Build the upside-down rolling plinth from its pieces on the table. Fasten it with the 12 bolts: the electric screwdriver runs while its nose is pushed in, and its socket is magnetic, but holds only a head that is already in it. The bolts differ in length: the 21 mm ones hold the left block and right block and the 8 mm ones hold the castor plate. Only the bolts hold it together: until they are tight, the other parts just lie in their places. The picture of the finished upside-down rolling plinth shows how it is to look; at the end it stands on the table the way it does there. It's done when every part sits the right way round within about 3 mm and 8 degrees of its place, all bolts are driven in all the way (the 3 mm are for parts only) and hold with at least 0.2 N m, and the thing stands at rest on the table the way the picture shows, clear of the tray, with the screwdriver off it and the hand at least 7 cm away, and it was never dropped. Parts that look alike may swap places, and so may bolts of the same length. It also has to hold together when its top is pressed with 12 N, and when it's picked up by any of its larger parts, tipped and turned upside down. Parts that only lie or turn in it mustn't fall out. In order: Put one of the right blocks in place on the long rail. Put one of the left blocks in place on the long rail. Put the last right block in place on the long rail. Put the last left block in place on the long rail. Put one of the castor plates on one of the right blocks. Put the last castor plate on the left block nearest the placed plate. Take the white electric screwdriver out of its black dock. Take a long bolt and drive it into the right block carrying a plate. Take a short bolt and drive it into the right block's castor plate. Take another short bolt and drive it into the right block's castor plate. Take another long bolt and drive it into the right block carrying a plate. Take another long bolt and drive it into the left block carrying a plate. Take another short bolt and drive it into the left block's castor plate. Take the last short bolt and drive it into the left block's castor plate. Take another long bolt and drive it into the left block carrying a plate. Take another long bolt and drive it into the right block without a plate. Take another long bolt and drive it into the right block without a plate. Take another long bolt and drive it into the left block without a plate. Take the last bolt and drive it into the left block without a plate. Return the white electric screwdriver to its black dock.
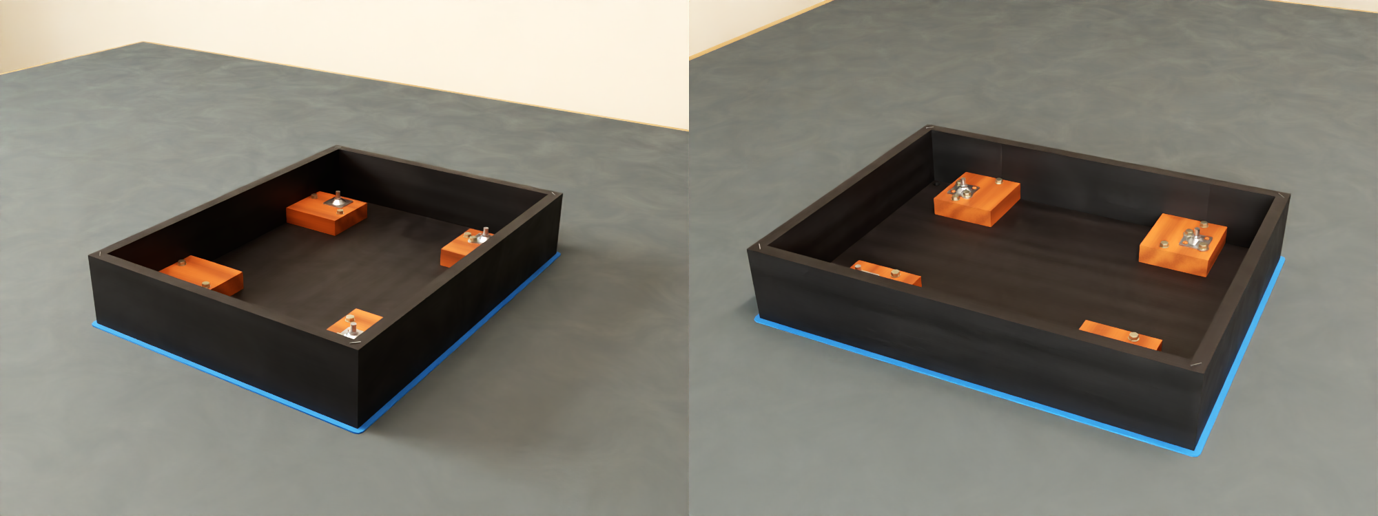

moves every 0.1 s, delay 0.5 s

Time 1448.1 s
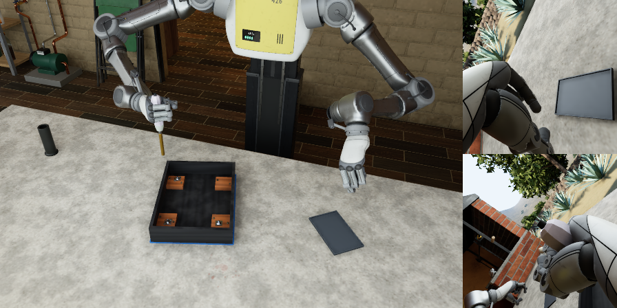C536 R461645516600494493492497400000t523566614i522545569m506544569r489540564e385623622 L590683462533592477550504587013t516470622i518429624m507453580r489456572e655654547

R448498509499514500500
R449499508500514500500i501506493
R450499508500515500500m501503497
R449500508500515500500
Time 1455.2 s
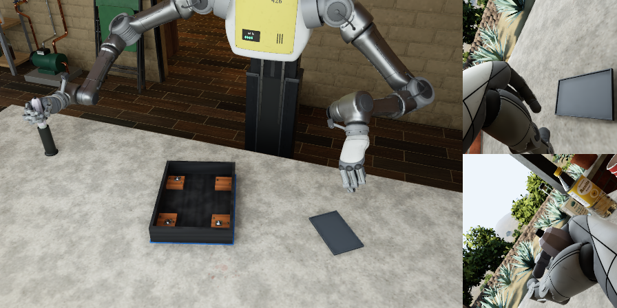C536 R341665530536494407407497464043t513518637i524580639m506574630r488556620e393632648 L590683462533592477550504587013t516470622i518429624m507453580r489456572e655654547

R500499505
R497500513
R493501524
R489501534
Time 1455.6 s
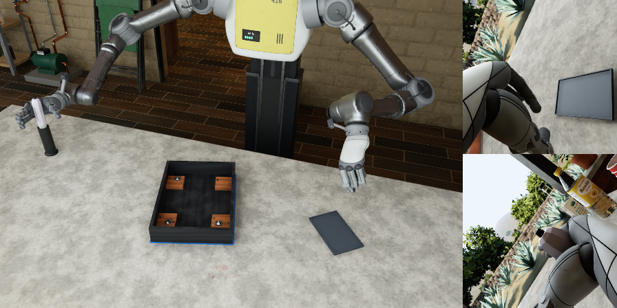C536 R341665530536494407407497464103t509490633i525609636m506609636r489609632e393632648 L590683462533592477550504587013t516470622i518429624m507453580r489456572e655654547

R486501540
R485501541
R483497541
R483491541
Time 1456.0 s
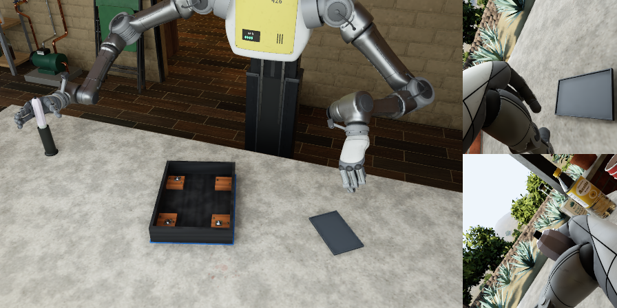C536 R340666534536495407407497464104t509490633i525612635m506612636r488613632e393630650 L590683462533592477550504587013t516470622i518429624m507453580r489456572e655654547

R486478534
R491464524
R496454514e495459513
R499452508
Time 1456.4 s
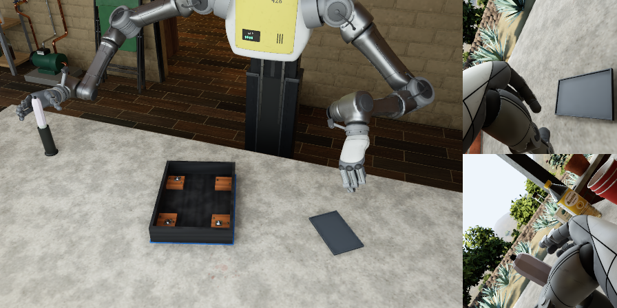C536 R334667550536495407407497464104t509490633i525612635m506612636r488613632e392625655 L590683462533592477550504587013t516470622i518429624m507453580r489456572e655654547

R501459505
R502470504
R501482503
R501491501
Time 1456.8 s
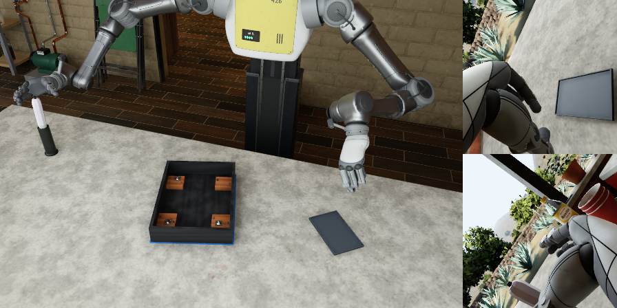C536 R328658562536495407407497464104t509490633i525612635m506612636r488613632e391616660 L590683462533592477550504587013t516470622i518429624m507453580r489456572e655654547

hold
hold
hold
hold
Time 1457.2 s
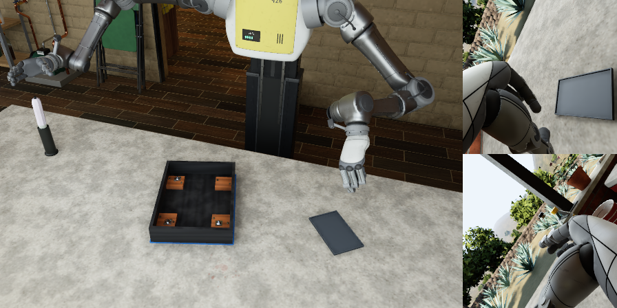C536 R328641565536495407407497464104t509490633i525612635m506612636r488613632e390599664 L590683462533592477550504587013t516470622i518429624m507453580r489456572e654654547

hold
hold
hold
hold
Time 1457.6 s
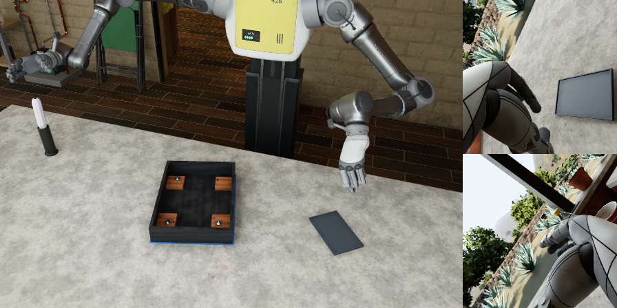C536 R328640565536495407407497464104t509490633i525612635m506612636r488613632e390598664 L590683462533592477550504587013t516470622i518429624m507453580r489456572e654654547

hold
hold
hold
hold
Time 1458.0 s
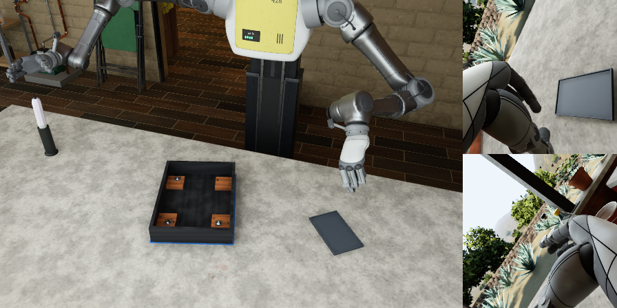C536 R328640565536495407407497464104t509490633i525612635m506612636r488613632e390598664 L590683462533592477550504587013t516470622i518429624m507453580r489456572e654654547

hold
hold
hold
hold
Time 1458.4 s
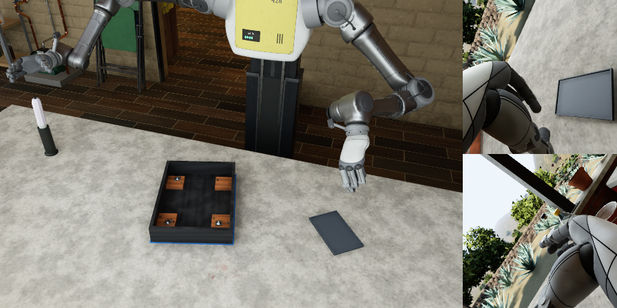C536 R328640565536495407407497464104t509490633i525612635m506612636r488613632e390598664 L590683462533592477550504587013t516470622i518429624m507453580r489456572e654654547

done
